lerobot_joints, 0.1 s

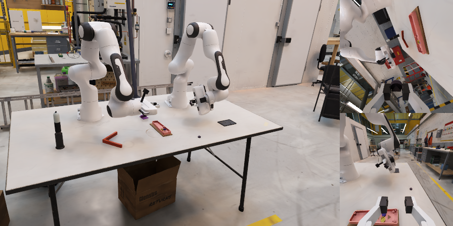R joints 13 18 -1 136 101 85 -155, 506 -67 216, 0 100 0, 100 0 0, 28. L joints -22 14 10 147 75 84 -95, 437 236 171, -2 -99 -14, 40 12 -91, 19. Camera 1811 -701 746, -81 45 -37, 47 88 5
{"right_j1.pos": 13.1, "right_j2.pos": 18.5, "right_j3.pos": -1.4, "right_j4.pos": 136.3, "right_j5.pos": 101.1, "right_j6.pos": 85.2, "right_j7.pos": -155.1, "right_grip.pos": 35, "left_j1.pos": -21.7, "left_j2.pos": 14.4, "left_j3.pos": 10.5, "left_j4.pos": 147.0, "left_j5.pos": 74.5, "left_j6.pos": 83.8, "left_j7.pos": -94.6, "left_grip.pos": 23}

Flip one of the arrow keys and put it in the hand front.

{"right_j1.pos": 13.1, "right_j2.pos": 18.5, "right_j3.pos": -1.4, "right_j4.pos": 136.3, "right_j5.pos": 101.1, "right_j6.pos": 85.3, "right_j7.pos": -155.1, "right_grip.pos": 35, "left_j1.pos": -18.2, "left_j2.pos": 15.5, "left_j3.pos": 14.3, "left_j4.pos": 145.7, "left_j5.pos": 82.0, "left_j6.pos": 83.2, "left_j7.pos": -89.4, "left_grip.pos": 0}
